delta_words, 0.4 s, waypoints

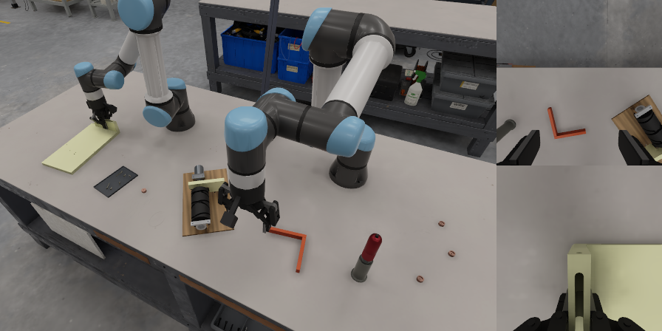R -705 867 1214, 0 100 0, -38 0 -92, 15. L -14 606 443, 0 100 0, -89 0 46, 85. Camera 911, -2 69 72, 100 2 0

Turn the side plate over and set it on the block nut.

R left 2 up 35 near 6 tipaway 6 tipright 2 close 14 L left 23 down 9 away 31 tipaway 6 cw 3 tipleft 3
